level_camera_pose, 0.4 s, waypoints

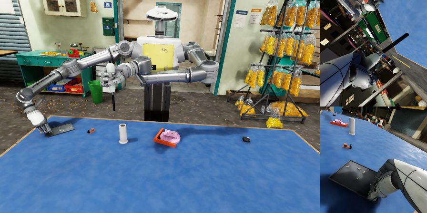R -636 624 897, 21 95 22, 64 3 -76, 0, tips 18 43 121, 20 58 122, 7 47 74, -11 45 66. L -200 230 669, -12 6 -99, 98 -14 -12, 0, tips 19 -51 133, 17 -65 134, 7 -43 81, -10 -38 75. Base. Camera 628, 2 43 90, 100 -5 0
R341656474521595522564503424000t500500500i500500500m500500500r500500500 L450557417488506401598486488000t500500500i500500500m500500500r500500500 B500500500

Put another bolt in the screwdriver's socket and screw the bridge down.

R341656475t500501500r500499501 L450557417488507401598486488000t500498499i500502500m500499495r500496493
